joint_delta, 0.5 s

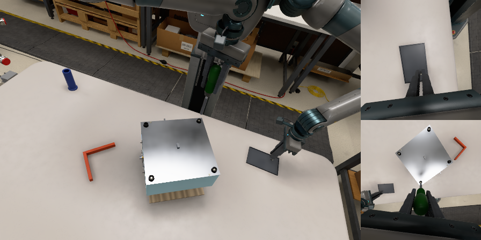R joints 97 8 -88 118 -83 89 125, 416 59 383, 0 0 -100, -26 -97 0, 35. L joints 38 78 -86 122 53 -56 -37, 331 431 47, 0 -4 -100, -100 3 -1, 8. Torso joints 839. Base. Camera 932 75 805, -62 -11 -77, -32 94 13

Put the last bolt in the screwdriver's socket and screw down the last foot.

R501500501500501500501490 L480469493456482518505501 B500500500
